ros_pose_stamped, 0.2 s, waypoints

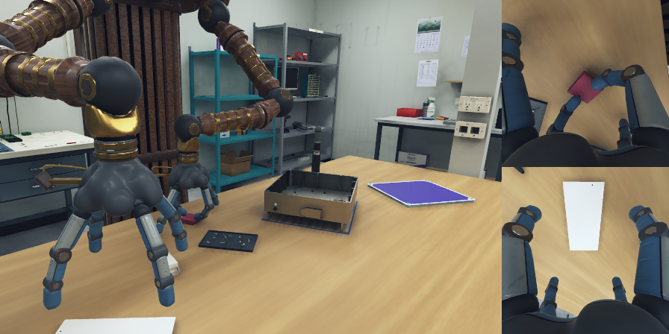R 734 -490 904, 0 0 -100, -5 100 0, 195, tips 0 -110 179, 109 0 179, 0 109 179, -109 0 179. L 387 -117 775, 0 0 -100, -97 -23 0, 34, tips 0 27 163, 134 0 167, 0 -27 163, -134 0 166. Base. Camera 1220 -706 1198, -67 70 -25, 72 70 1
right_pose: {position: {x: 0.7343, y: -0.4904, z: 0.9037}, orientation: {x: 0.025, y: -1.000, z: 0.000, w: 0.002}}
right_gripper: {position: 0.1954}
right_thumb: {thumb_x: 0.0000, thumb_y: -0.1096, thumb_z: 0.1789}
right_index: {index_x: 0.1094, index_y: -0.0001, index_z: 0.1790}
right_middle: {middle_x: 0.0000, middle_y: 0.1094, middle_z: 0.1790}
right_ring: {ring_x: -0.1094, ring_y: -0.0001, ring_z: 0.1790}
left_pose: {position: {x: 0.3871, y: -0.1171, z: 0.7749}, orientation: {x: 0.784, y: -0.621, z: 0.002, w: 0.000}}
left_gripper: {position: 0.0343}
left_thumb: {thumb_x: 0.0000, thumb_y: 0.0271, thumb_z: 0.1630}
left_index: {index_x: 0.1343, index_y: 0.0000, index_z: 0.1666}
left_middle: {middle_x: 0.0000, middle_y: -0.0268, middle_z: 0.1631}
left_ring: {ring_x: -0.1341, ring_y: 0.0000, ring_z: 0.1662}
base: {forward: 0.0000, left: 0.0000, turn_left: 0.000}

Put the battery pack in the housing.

right_pose: {position: {x: 0.7344, y: -0.4905, z: 0.9037}, orientation: {x: 0.025, y: -1.000, z: 0.000, w: 0.002}}
right_ring: {ring_x: -0.1093, ring_y: -0.0001, ring_z: 0.1790}
left_pose: {position: {x: 0.3872, y: -0.1175, z: 0.7782}, orientation: {x: 0.784, y: -0.621, z: 0.002, w: 0.000}}
left_gripper: {position: 0.0194}
left_thumb: {thumb_x: 0.0000, thumb_y: 0.0233, thumb_z: 0.1607}
left_index: {index_x: 0.1263, index_y: 0.0000, index_z: 0.1716}
left_middle: {middle_x: 0.0001, middle_y: -0.0197, middle_z: 0.1593}
left_ring: {ring_x: -0.1261, ring_y: 0.0000, ring_z: 0.1712}
base: {forward: 0.0000, left: -0.0001, turn_left: 0.000}
